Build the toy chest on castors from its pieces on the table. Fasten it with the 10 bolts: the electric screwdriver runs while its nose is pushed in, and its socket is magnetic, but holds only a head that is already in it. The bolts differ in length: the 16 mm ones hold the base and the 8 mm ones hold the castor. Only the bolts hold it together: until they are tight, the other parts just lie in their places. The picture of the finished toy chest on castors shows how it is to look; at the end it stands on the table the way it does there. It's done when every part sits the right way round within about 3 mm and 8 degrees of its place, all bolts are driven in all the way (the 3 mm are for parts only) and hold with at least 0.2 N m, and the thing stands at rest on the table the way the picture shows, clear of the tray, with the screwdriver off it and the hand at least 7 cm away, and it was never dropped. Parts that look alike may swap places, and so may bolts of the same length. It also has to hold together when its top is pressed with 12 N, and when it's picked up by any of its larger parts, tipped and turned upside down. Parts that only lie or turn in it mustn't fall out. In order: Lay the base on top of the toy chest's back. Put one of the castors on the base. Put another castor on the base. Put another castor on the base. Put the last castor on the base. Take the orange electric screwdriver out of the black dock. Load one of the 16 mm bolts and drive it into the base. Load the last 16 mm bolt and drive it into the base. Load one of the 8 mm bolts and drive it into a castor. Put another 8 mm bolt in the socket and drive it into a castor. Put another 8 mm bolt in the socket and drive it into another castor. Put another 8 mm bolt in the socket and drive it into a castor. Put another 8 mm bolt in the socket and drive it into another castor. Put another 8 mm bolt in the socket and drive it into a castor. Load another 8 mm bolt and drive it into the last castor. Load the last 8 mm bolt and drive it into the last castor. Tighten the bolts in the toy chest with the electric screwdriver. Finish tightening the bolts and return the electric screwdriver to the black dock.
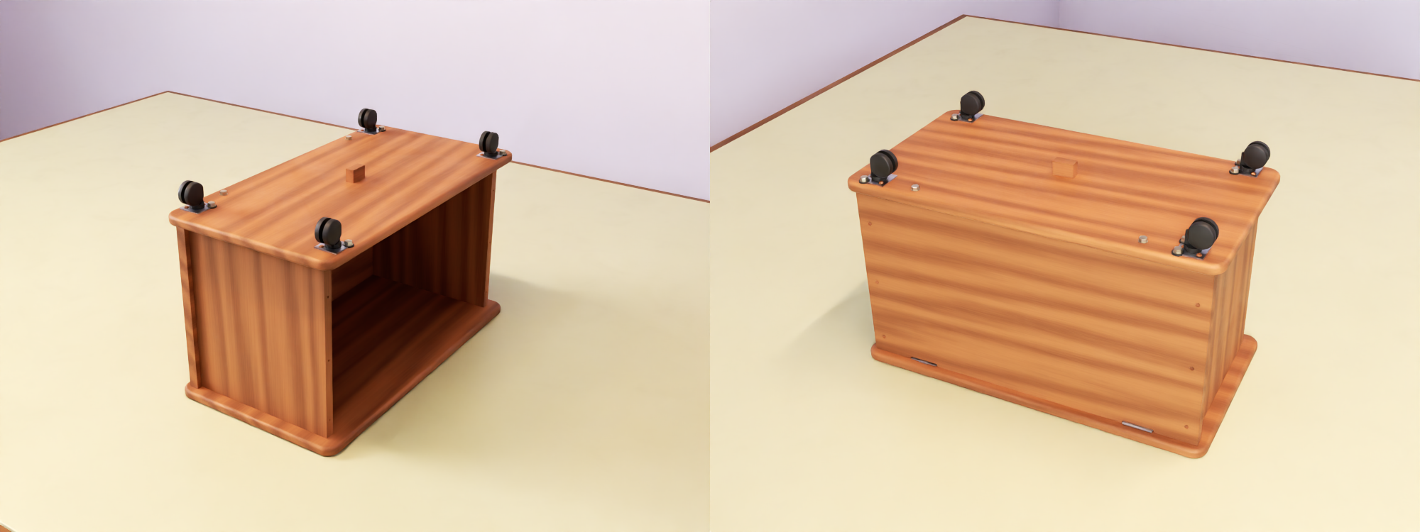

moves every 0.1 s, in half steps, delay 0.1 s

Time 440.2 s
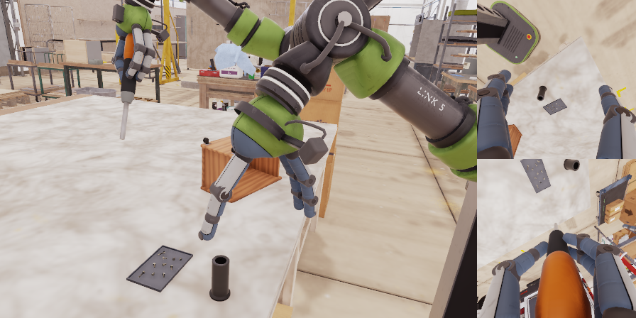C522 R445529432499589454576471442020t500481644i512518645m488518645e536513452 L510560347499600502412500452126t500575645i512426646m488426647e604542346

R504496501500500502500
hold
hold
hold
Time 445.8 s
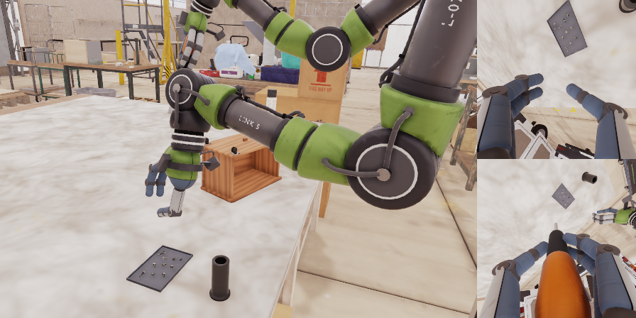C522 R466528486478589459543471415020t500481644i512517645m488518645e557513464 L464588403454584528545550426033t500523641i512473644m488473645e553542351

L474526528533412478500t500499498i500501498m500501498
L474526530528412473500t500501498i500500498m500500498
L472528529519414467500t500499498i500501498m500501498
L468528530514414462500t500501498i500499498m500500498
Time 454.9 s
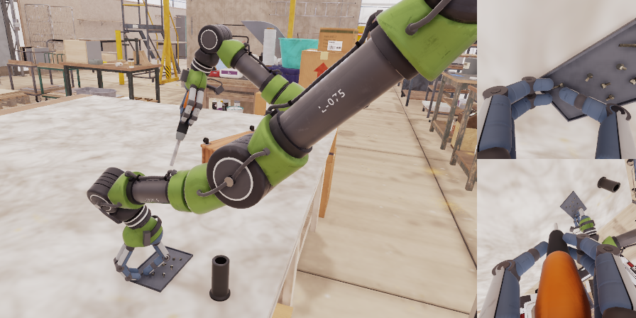C522 R466566486478589459543471415020t500481644i512517645m488518645e557551464 L448645416494599488589511545007t500513629i512488631m488488630e507556376

Lt500497498i500503498m500503498
L504498499t500496498i500504498m500504498
Lt500497499m500503499
L504498499t500497499
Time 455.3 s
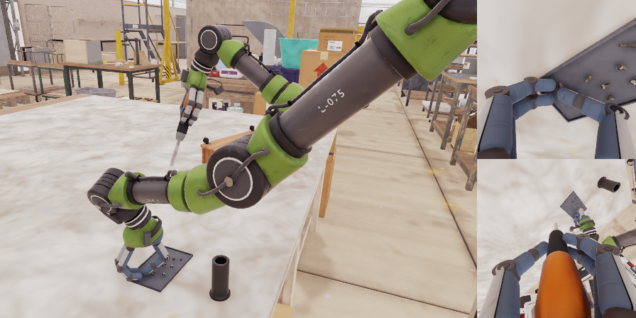C522 R466566486478589459543471415020t500481644i512517645m488518645e557551464 L449645416494599488589511545001t500509627i512491629m488491629e507556376

Lt500499500i500501500
L502500498t500498500i500502500m500502500
L502500498
Li500502500
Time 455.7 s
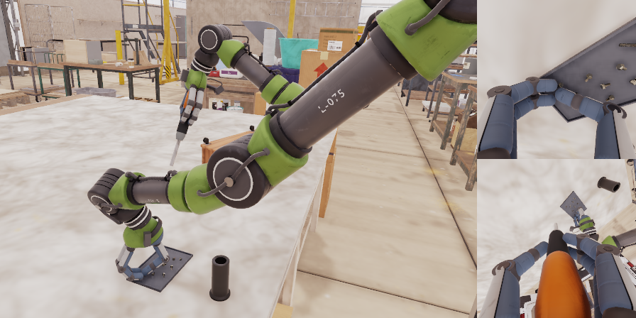C522 R466566486478589459543471415020t500481644i512517645m488518645e557551464 L449645416494599487589511545000t500507627i512493629m488493629e507557376

L504500499t500498500i500502500m500502500
L504500499
Li500502500m500502500
Lt500498500
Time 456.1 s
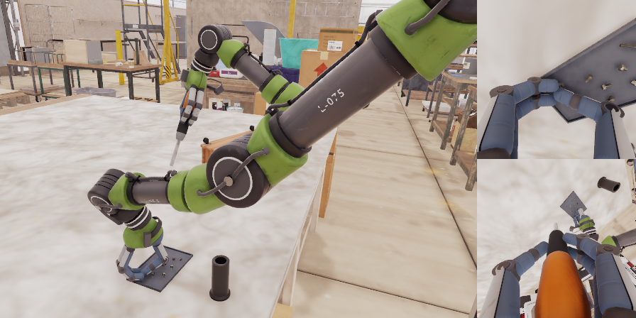C522 R466566486478589459543471415020t500481644i512517645m488518645e557551464 L449645416494599488589511545000t500505626i512494629m488494629e507556376

Li500502500m500502500
hold
Lt500500501i500500501m500501500
hold
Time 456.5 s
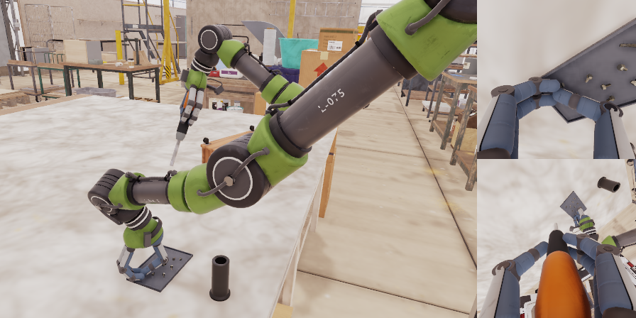C522 R466566486478589459543471415020t500481644i512517645m488518645e557551464 L449645416494599488589511545000t500504627i512496629m488495629e507556376

Li500501501
L502498498
L502492498i500501500
L504484499
L504478499t500499500m500502500
L504472499
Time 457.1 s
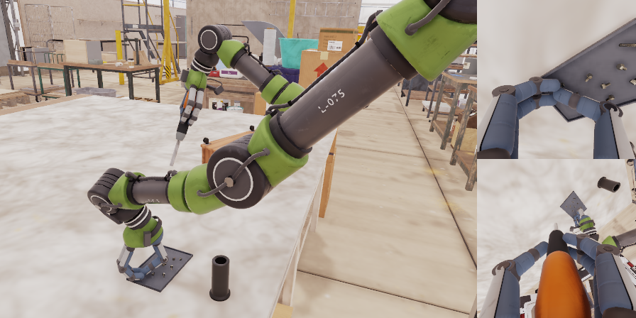C522 R466566486478589459543471415020t500481644i512517645m488518645e557551464 L449645416494599488589511545000t500504627i512496630m488495629e507557375

L502470498
L503474496i500501499m500502499
L502482498
hold
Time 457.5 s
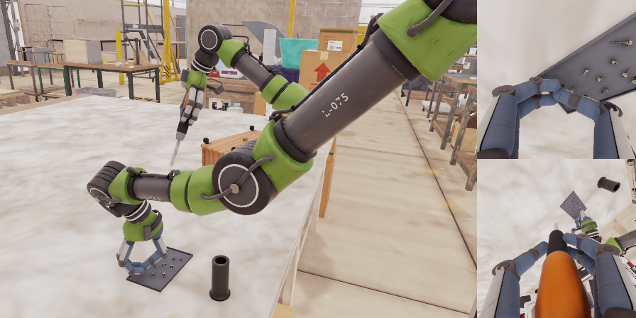C522 R466566486478589459543471415020t500481644i512517645m488518645e557551464 L449640416494599488589511545000t500504628i512496630m488495630e509559374

hold
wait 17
L502496498
L502490498
L502482502504498501500
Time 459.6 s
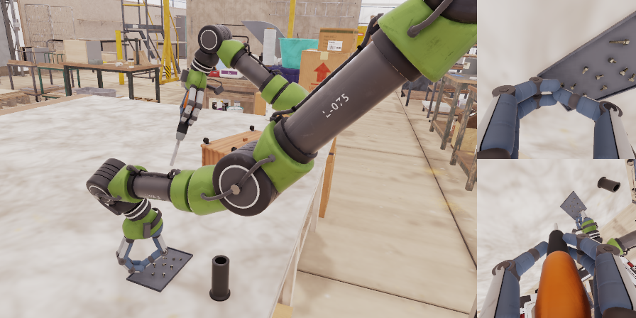C522 R466566486478589459543471415020t500481644i512517645m488518645e557551464 L449639416494599487589511545000t500504628i512496630m488495630e510559374

L503470527522492502500
L506462554544486503500
L512458586569478503500
L514458605585474502500
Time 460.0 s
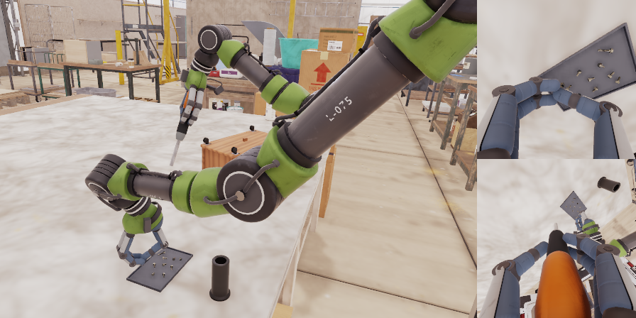C522 R466566486478589459543471415020t500481644i512517645m488518645e557551464 L449636420494600498587507549000t500504628i512496630m488495630e512561372

L516462615595470504500
L516464619599468505500
L515464623599468505500
L515464621597468505500
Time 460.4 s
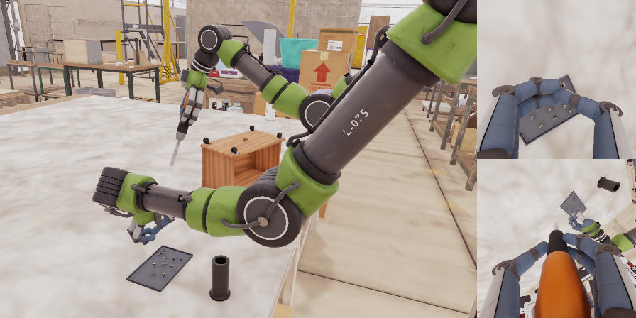C522 R466566486478589459543471415020t500481644i512517645m488518645e557551464 L451629440489588546578479559000t500504628i512496630m488495630e520568366

L515464603581472503500
L513468578559478501500i500501500
L509470549534488503500
L507476526
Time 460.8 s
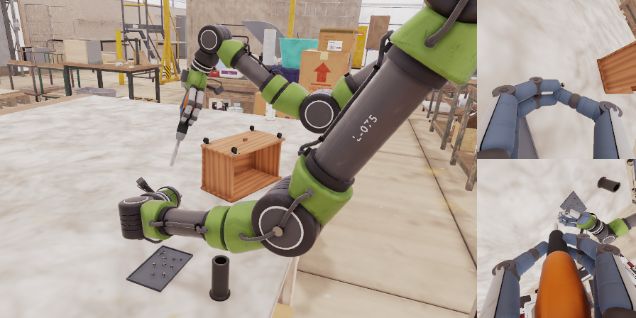C522 R466566486478589459543471415020t500481644i512517645m488518645e557551464 L453622459478558579569452554000t500504628i512496629m488495630e525570366

L504484509
L504490503504500501500t500498499
L502496498
hold
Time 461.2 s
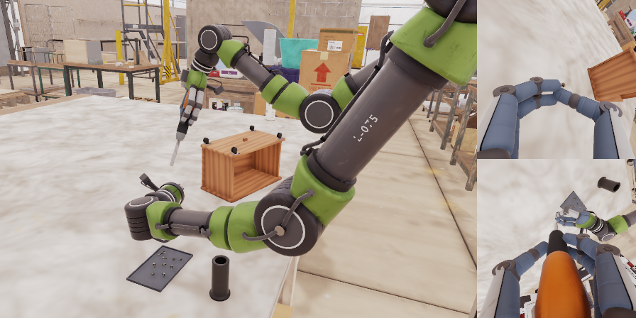C522 R466566486478589459543471415020t500481644i512517645m488518645e557551464 L454619463476552582568449552000t500504628i512497630m488495630e526571366

L502498498t500499500
hold
hold
hold
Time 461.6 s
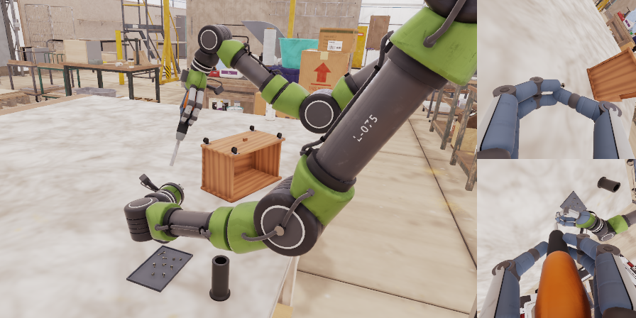C522 R466566486478589459543471415020t500481644i512517645m488518645e557551464 L454619463476551583568448552000t500504628i512496630m488495630e526571366

hold
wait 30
R503500496
R499508494
R496522487
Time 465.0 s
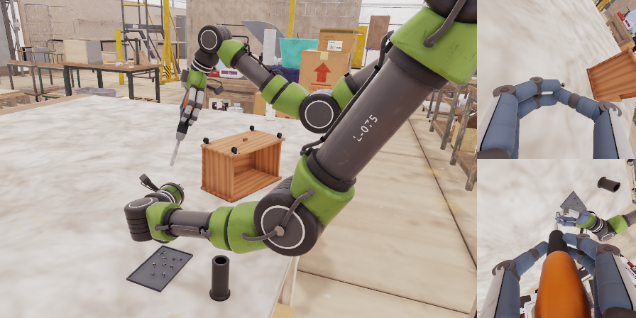C522 R466566486478589459543471415020t500481644i512517645m488518645e557551464 L454619463476551583568448552000t500504628i512496630m488495630e526571366

R490540480
R487556471
R486564465
R490558467
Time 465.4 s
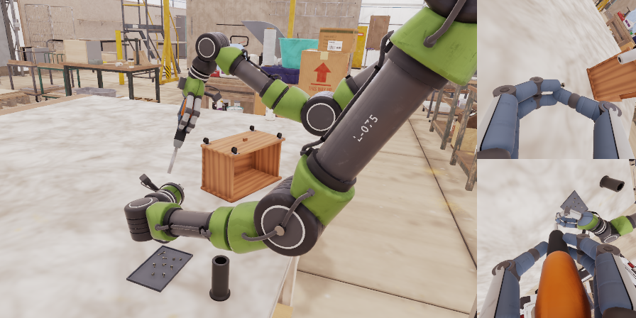C522 R464572483478589459544471415020t500481644i512517645m488518645e558552462 L454619463476551583568448552000t500504628i512496630m488495630e526571366

R493542474
R495524485
R499512494
hold
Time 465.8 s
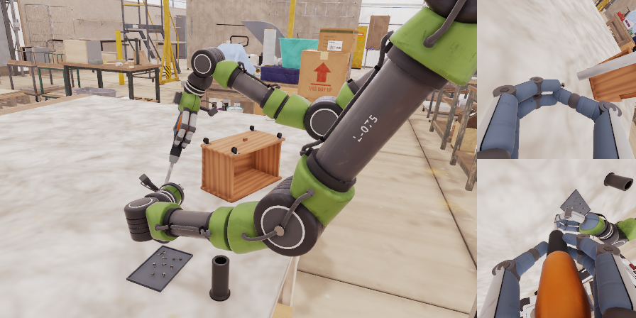C522 R462581479478589459544471415020t500481644i512517645m488518645e560555459 L454619463476551583568448552000t500504628i512496630m488495630e526571366

hold
hold
hold
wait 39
R502498498503490505500
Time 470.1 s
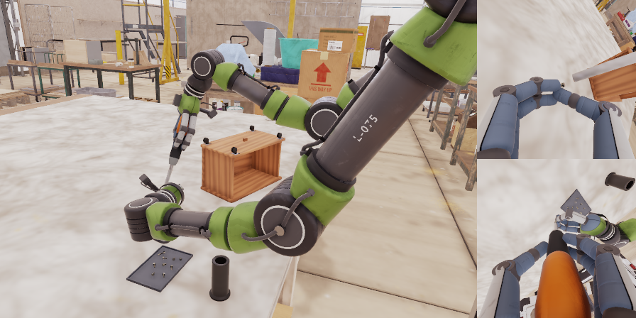C522 R462582479478589459543471415020t500481644i512517645m488518645e560555459 L454619463476551583568448552000t500504628i512496630m488495630e526571366

R504502499506476511500
R505504497511462516500
R507504497512456521500
R505502495512454521500
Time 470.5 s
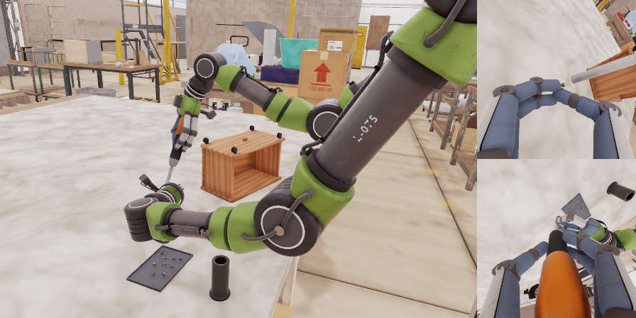C522 R462583478479589460557478421020t500481644i512517645m488518645e561556459 L454619463476551583568448552000t500504628i512496630m488495630e526571366

R505504497512454523500
R503504496509464518500
R503506496506478511500 L502496498
R501504494
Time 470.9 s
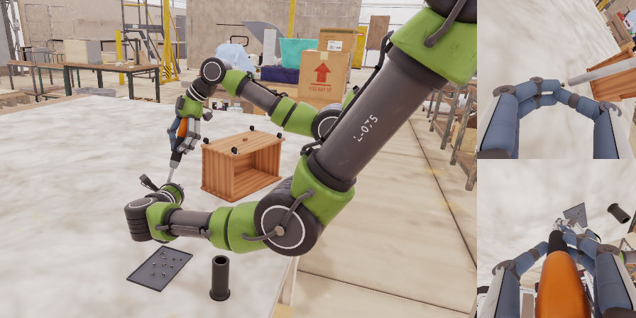C522 R462584478478589460577490437020t500481644i512517645m488518645e565559459 L454619463476551583568448552000t500504628i512496630m488495630e526571366

R501504494
R501502496
R500500498
R500500498502494502500 Li500502499m500503499
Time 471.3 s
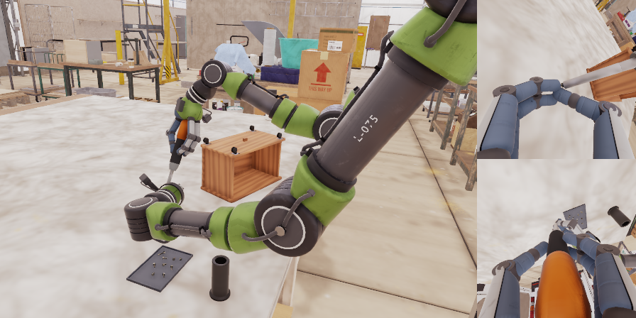C522 R462585477478589460578492438020t500481644i512517645m488518645e566560459 L454619462476551583568448552000t500504628i512496630m488495630e526571366

R502498500505484507500 Li500501499m500502499
R502498500502494502500
R500498500495520493500 Lm500502499
R500496498493520493500
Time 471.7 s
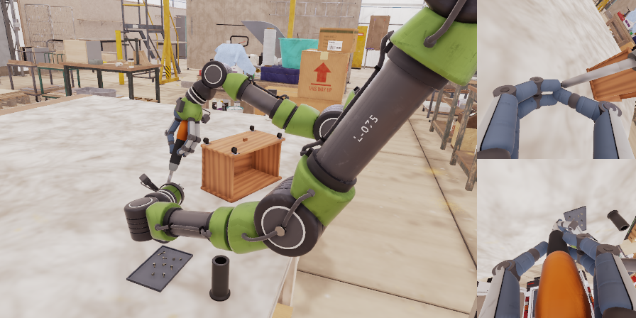C522 R462586477478589461581494441020t500481644i512517645m488518645e566560459 L454619462476551583568448552000t500504628i512497630m488495630e526571366

R503494496501494504500
R507494497505486505500
R508496500499508496500
R508498502497514493500
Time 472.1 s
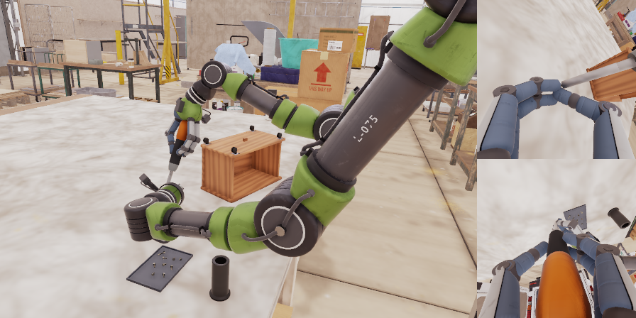C522 R462585477478589461580493440020t500481644i512517645m488518645e566560459 L454619462476551583568448552000t500504628i512496630m488495630e526571366

R502498502501492504500
R500498502
R500498500500500500500 L502498500
R500498498497512495500m500485494
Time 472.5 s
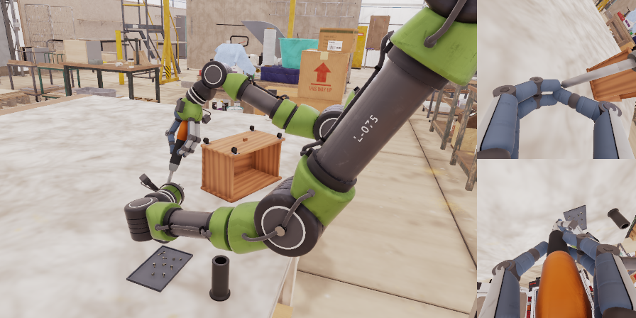C522 R462586477478589460580493441020t500481644i512517645m488518645e566560459 L454619462476551583568448552000t500504628i512496630m488495630e526571366

R500498498500504498500
R500498498501492504500 Li500502499
hold
hold
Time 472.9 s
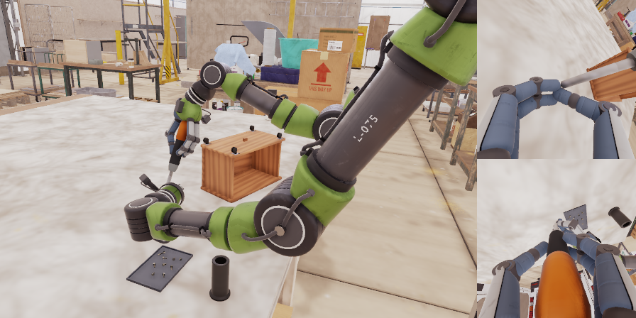C522 R462586477478589460579493440020t500481644i512517645m488518645e565560459 L454619463476551583568448552000t500504628i512496630m488495630e526571366

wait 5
Li500501499
hold
L502498498i500501500m500501500
L502500498t500500501
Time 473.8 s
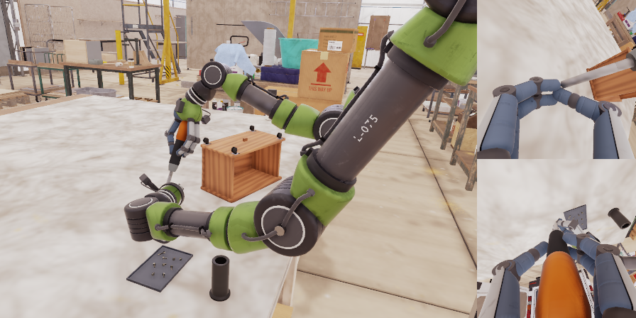C522 R462586477478589460580493440020t500481644i512517645m488518645e566560459 L454619463476551583568448552000t500503628i512496630m488495630e526571366

L501504496
L499508496
L497512493m500502499
L498514491
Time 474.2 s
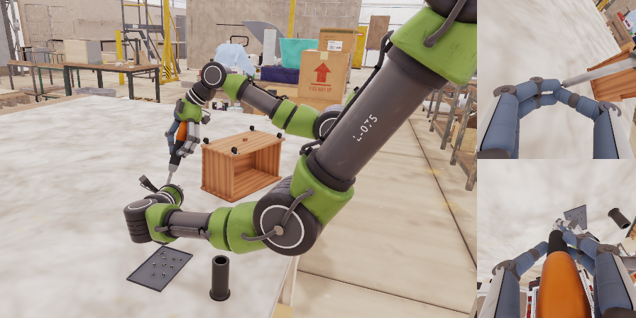C522 R462586477478589460580493440020t500481644i512517645m488518645e566560459 L453620462476551583568448552000t500504629i512496631m488495631e525570366

L498514491
L498512491
L499510494t500501500m500501500
L501508496i500499500
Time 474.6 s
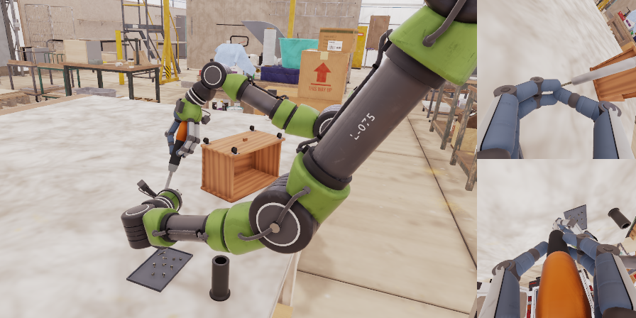C522 R462586477478589460580493440020t500481644i512517645m488518645e566560459 L453623461476551583568448552000t500504629i512497630m488495631e524570366

L502498498
Lt500499500i500499500
Li500501500
Li500501500
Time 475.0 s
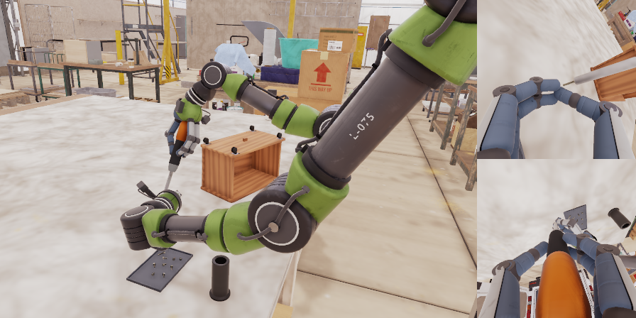C522 R462586477478589460580493440020t500481644i512517645m488518645e566560459 L452623461476551583568448552000t500505629i512496630m488495631e523569366

hold
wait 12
R504492501
R503484505
R506470511
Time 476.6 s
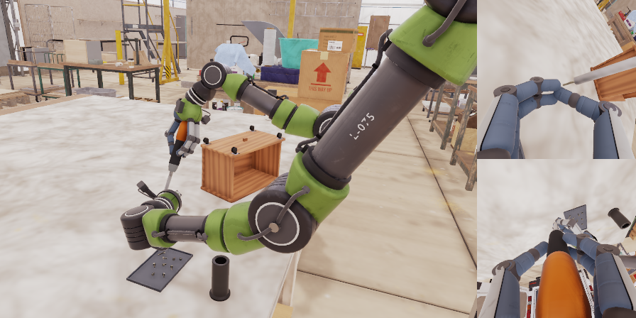C522 R462586477478589460580493440020t500481644i512517645m488518645e566560459 L452623461476551583568448552000t500505629i512497631m488495631e523570366

R510456520500502500500
R518448546503510496500
R522448578508520489500
R525448603511528484500
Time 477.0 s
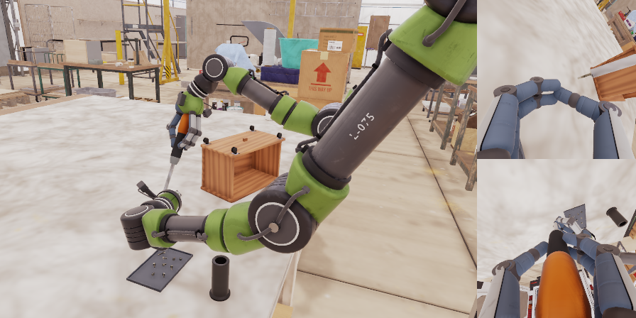C522 R463580480478589461579493439020t500481644i512517645m488518645e565559461 L452623461476551583568448552000t500505629i512497631m488495631e523570366

R525448613514532482500
R525448615514532480500
R524448617516532481500
R524448619516532481500
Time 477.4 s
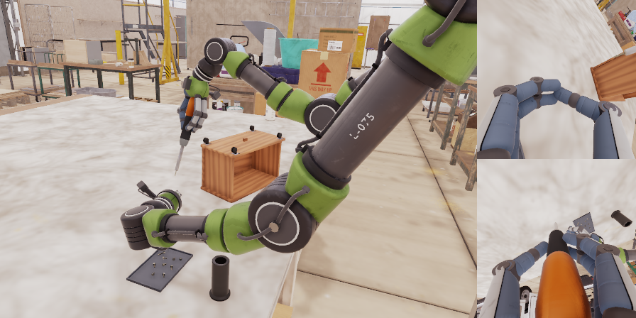C522 R467572499481594471566490426020t500481644i512517645m488518645e561553467 L452623461476551583568448552000t500505629i512497631m488495631e523569366

R523450621516534481500
R523452621516534481500
R524452619516534481500
R527452615516532481500
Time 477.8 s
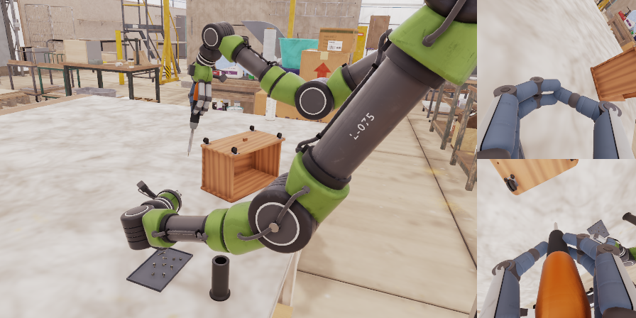C522 R471565520487598482549490414020t500481644i512517645m488518645e556543475 L452623461476551583568448552000t500505629i512497631m488495631e524570366

R529450614516532483500
R529450612516532483500
R527450611516534483500
R521470592513528484500
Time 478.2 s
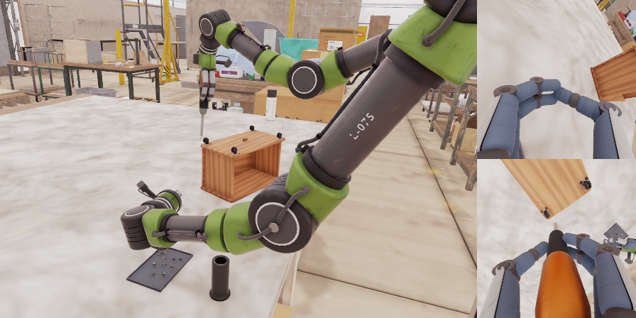C522 R476557540496600492531493405020t500481644i512517645m488518645e552531483 L452623461476551583568448552000t500505629i512497631m488495631e524570366

R515500560510518490500
R507520526
R503524507
R502514498
